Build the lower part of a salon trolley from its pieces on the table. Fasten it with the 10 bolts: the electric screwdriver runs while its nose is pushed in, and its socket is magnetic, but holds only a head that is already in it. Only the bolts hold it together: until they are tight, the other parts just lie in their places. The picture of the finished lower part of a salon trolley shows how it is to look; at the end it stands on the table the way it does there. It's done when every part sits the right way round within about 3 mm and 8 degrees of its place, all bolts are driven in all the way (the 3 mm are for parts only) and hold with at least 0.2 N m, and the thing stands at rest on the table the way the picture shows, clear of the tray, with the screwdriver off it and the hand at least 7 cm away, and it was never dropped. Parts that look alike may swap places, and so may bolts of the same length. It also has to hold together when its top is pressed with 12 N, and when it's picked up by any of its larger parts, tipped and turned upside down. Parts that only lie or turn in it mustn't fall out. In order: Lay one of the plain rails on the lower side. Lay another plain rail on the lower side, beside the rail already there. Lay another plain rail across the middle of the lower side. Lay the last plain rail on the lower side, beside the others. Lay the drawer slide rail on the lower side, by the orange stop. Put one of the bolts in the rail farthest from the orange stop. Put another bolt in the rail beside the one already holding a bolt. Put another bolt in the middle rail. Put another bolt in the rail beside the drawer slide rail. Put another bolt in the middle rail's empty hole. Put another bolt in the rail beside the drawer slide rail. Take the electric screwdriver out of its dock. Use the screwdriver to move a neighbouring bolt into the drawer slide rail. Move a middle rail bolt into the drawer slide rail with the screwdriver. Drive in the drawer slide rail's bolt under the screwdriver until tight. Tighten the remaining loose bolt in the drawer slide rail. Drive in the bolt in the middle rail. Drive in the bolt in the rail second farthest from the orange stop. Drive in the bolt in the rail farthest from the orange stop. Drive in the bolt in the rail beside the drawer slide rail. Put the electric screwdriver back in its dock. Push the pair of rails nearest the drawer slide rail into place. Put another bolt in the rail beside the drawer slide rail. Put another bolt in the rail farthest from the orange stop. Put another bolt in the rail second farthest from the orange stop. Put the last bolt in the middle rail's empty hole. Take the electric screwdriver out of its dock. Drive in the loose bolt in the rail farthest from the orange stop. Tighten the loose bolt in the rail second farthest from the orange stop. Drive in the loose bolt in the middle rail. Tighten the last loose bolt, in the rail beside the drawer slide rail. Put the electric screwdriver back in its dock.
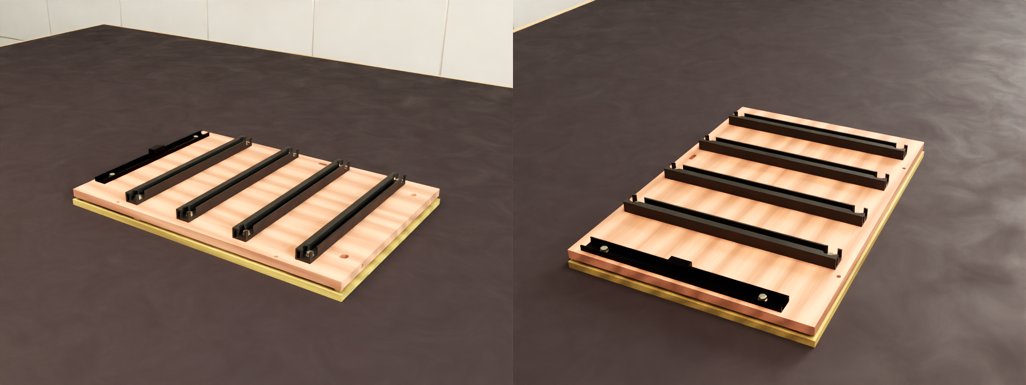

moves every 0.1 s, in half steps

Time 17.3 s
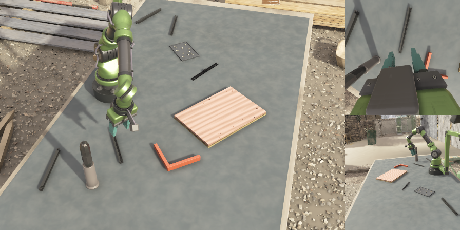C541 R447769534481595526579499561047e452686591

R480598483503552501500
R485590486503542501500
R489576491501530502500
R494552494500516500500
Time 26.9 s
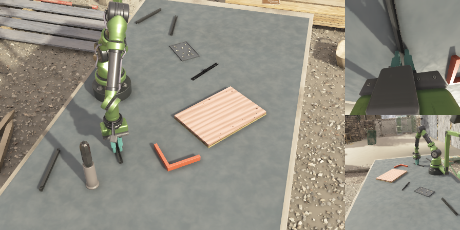C541 R442800543500600501595500530014e449684593

R501474502
R503456503
R514446506500498500500
R536450514500496500500
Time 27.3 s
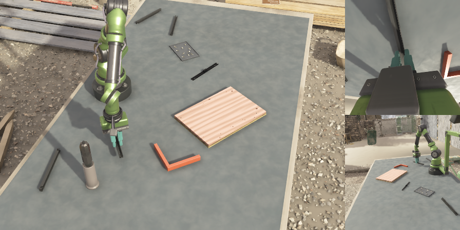C541 R443792544500600500595500530014e448680599

R558460524500496500500
R580470536502494499500
R593474543502492499500
R598476545500492500500
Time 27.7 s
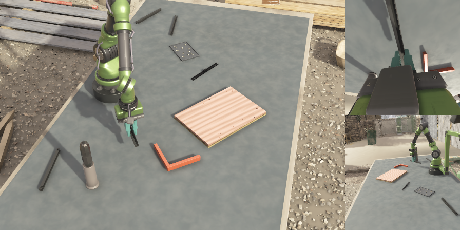C541 R459785551500600501594500535014e450677608

R597478543500492500500
R597478543502492499500
R599482543500492500500
R601488542500492500500e517502516
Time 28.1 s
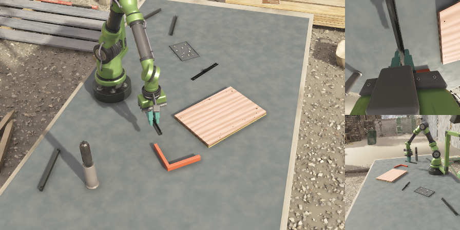C541 R480780560500600500592500540014e453675615

R602494544500492500500
R602498546502494499500e548514527
R601500548501494497500e565520541
R602500546499492498500e566526544
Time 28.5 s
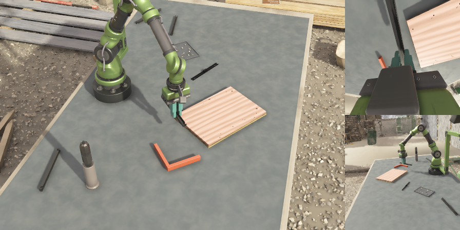C541 R501780570500600501590500545014e462678621

R601500542500492500500e562530539
R601498542500492500500e559534536
R599500543499492498500e556536533
R600504545499492498500e556542533
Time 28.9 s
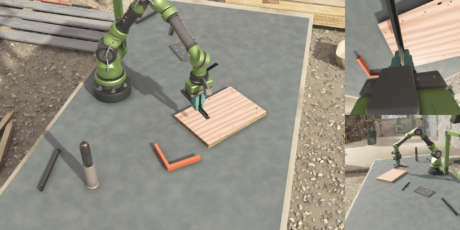C541 R522779579499600500587500550014e475685629

R600508545500492500500e556548533
R598512547500492500500e555554529
R596514548499492498500e553558528
R596512548499492498500e551562524
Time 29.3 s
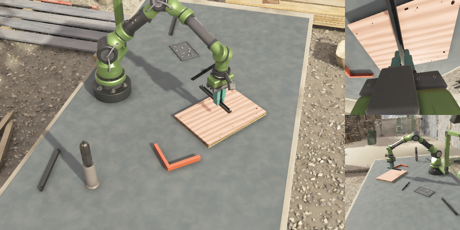C541 R543782589499600500584501555014e487697636

R596512546499492498500e550568518
R595514542502492499500e549576508
R587520538502494499500e544580501
R567530527499496498500
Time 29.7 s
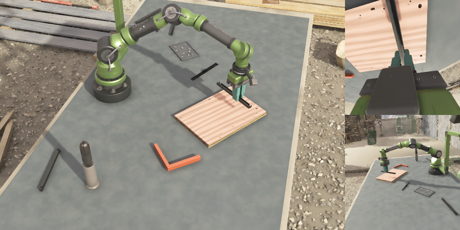C541 R563785599499600501580501559014e498713638

R545536517499496498500e525558499
R523538507
R507536502
R501524497
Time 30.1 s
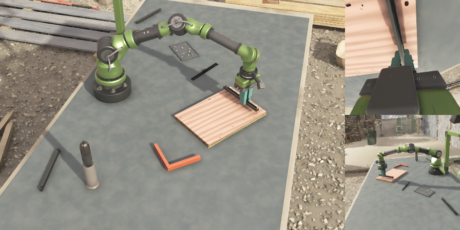C541 R569792601500600500579500561014e501722638

R499514498
hold
hold
hold
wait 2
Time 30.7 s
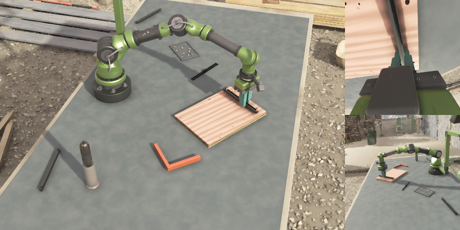C541 R569794601500600500579500561014e502723638

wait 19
R500496500
R501494502
R503498503e501508504
R505504503
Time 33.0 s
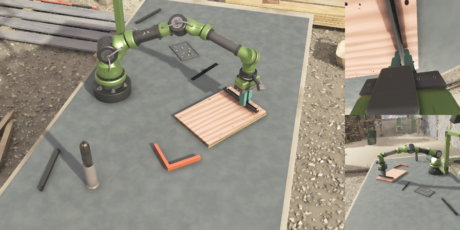C541 R569793601500600500579500561014e502723638

R503508501
R500508500
hold
hold
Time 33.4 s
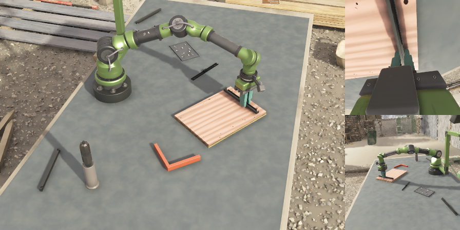C541 R569795602500600500579500561014e502724638

hold
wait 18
R500502500
R503506501
R503506501
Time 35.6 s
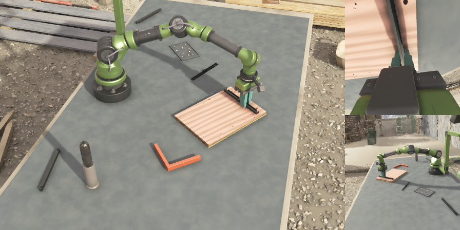C541 R570796602500600500579500561014e502724638

R503504501
R503502501
R501504502
R499504503
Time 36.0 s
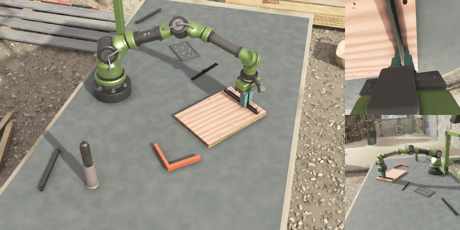C541 R570796602500600500579500561014e502725638

R496504501
hold
R497500499
R499500496
R501502496
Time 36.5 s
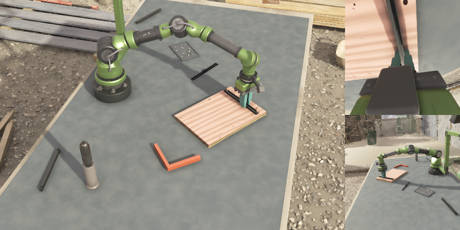C541 R570796602500600501579500561014e502724638

R501502497
R502502499
hold
R501504502
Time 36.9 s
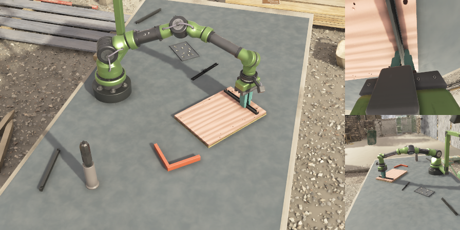C541 R570796602500600500579500561014e502725638

hold
R500504500
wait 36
R500506500500500500515
hold
hold
hold
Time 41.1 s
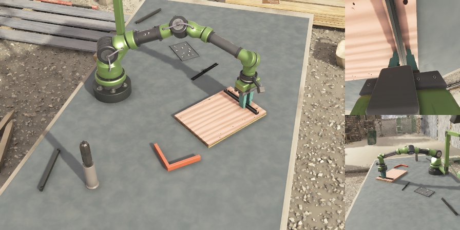C541 R570797602500600500579500561029e502725638

hold
hold
R499498498500498500500
R497490499500492500500
R498476501500484500500
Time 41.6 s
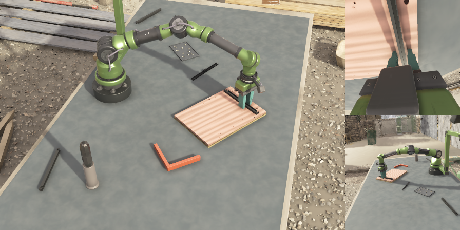C541 R570796602500600500578500563029e502724638

R498462507500470500500
R493454517501456502518
R482460537501442502500e484462528
R473472556501432504500
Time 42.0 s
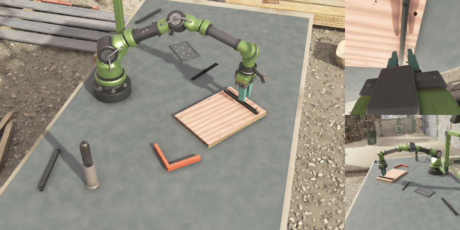C541 R568788606499600500555500583033e500718641

R465482569501428504500
R459488578502424506500
R457492578502422506500
R457490576500422506500
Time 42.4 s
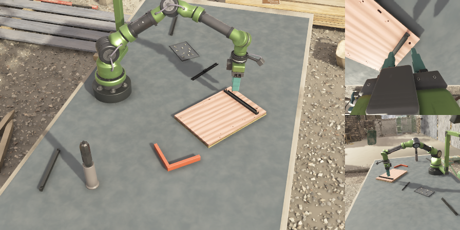C541 R559785621496600500503500600047e492707651

R457488578500422506500
R460488579498422507500
R459492578498422507500
R460494575497422505500
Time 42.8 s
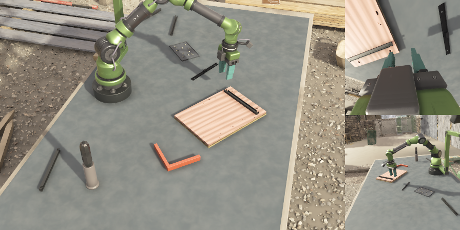C541 R550783638493600496448500585047e483698658

R461494571497424505500
R461494571497424505500
R460494573495424504500
R460496575495422504500e459468504
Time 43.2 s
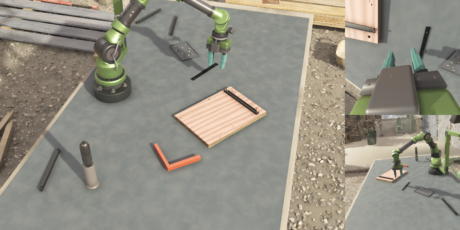C541 R542781653495599489410500543047e474691662

R458498576494422502500e465466488
R458500576496424501500e469470480
R459500578496424501500
R461498577496422499500e476482491
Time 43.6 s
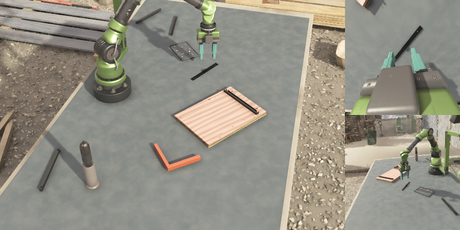C541 R533781669502599484401500487047e467685660

R462500579496422499500
R463500576496424499500e483488493
R460500579495424497500
R460500579497424497500e487490493
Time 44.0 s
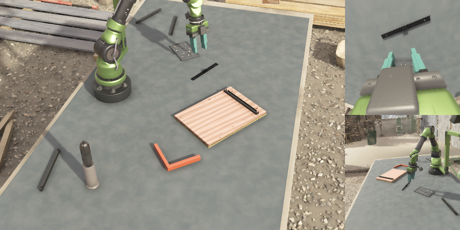C541 R524781685512598485424499435047e462682659

R458500582497422497500
R462500579497422497500
R462500581499422496500e497498499
R463502583501424496500
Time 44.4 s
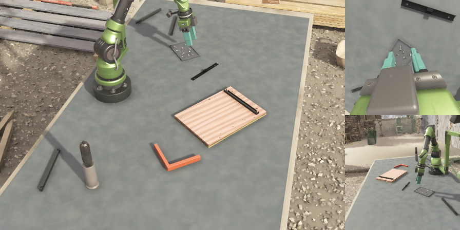C541 R517781700521597491465499406047e460681659

R461504583500424494500
R457508584500422494500
R459510584501422496500
R459514584501424497500
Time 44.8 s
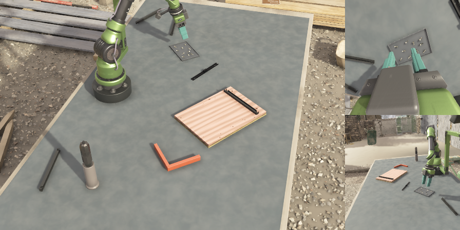C541 R507783720526596507529499404047e461682661

R458514582503424497500
R458514580505422496500
R458510582505422496500
R458510582505424496500
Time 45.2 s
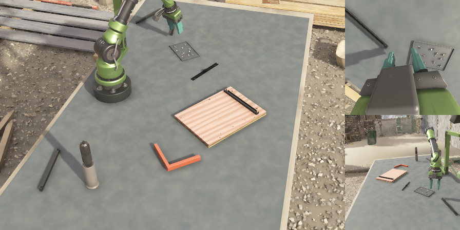C541 R498785738519596523576500435047e466686664

R456512581505424496500
R457516572506432498500
R468524554504448499500e541544517
R480528538502464499500
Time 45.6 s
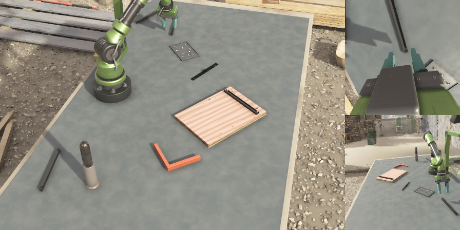C541 R489789752507594532598500478047e474695668

R489526518502482499500
R495518506
R500510500500500500500
hold
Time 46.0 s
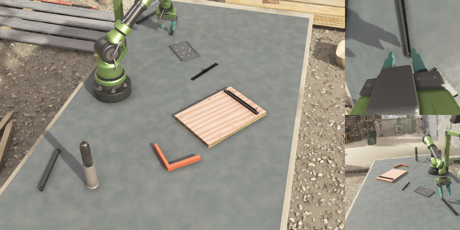C541 R488793755504594533599500487047e476698670

hold
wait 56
R500500500500500500482
R504500505496500501500
R508502512490500501500
